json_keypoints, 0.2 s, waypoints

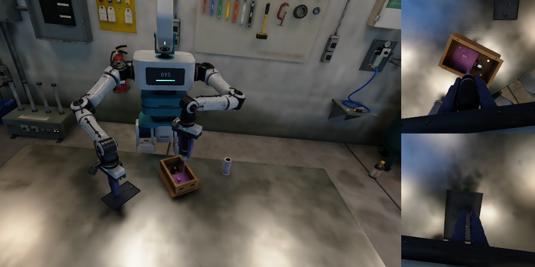R 567 -250 31, 0 0 -100, -75 -66 0, 10. L 488 72 174, 0 -1 -100, -62 -79 1, 34. Base. Camera 1312 -71 855, -80 20 -56, 19 98 9
{"right": {"points": [566.3, -250.2, 150.6, 577.8, -240.4, 30.6, 555.4, -260.3, 30.6]}, "left": {"points": [488.4, 73.4, 293.9, 471.5, 51.1, 174.1, 505.0, 93.6, 173.7]}, "base": [0.0, 0.0, 0.000]}

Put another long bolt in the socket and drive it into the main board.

{"right": {"points": [565.7, -250.4, 150.3, 577.9, -240.4, 30.4, 555.5, -260.4, 30.3]}, "left": {"points": [488.6, 72.1, 288.4, 474.0, 54.1, 168.6, 501.4, 88.9, 168.2]}, "base": [0.0, 0.0, 0.001]}
